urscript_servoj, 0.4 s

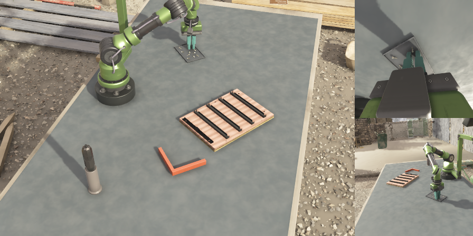R joints -28 59 56 89 -74 73 -36, 217 427 17, 0 -1 -100, 92 39 -1, 11. Camera 716 -1380 1203, -23 71 -66, 96 29 -2
servoj([-0.4805, 1.0215, 0.9808, 1.5539, -1.2851, 1.2812, -0.6268])
rq_move(226)

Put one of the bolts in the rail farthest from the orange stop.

servoj([-0.4841, 1.0222, 0.9804, 1.5518, -1.2851, 1.2820, -0.6253])
rq_move(204)
